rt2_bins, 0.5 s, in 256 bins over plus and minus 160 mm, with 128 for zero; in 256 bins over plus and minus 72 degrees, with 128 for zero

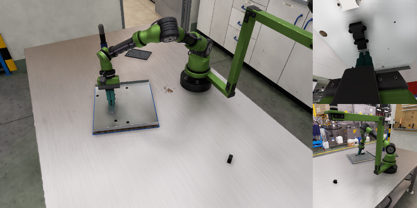R 466 -9 33, 10 32 -94, -95 30 0, 6. Camera 634 802 752, -33 -66 -67, -90 44 0

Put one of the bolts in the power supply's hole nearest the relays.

0 129 128 128 128 128 128 242
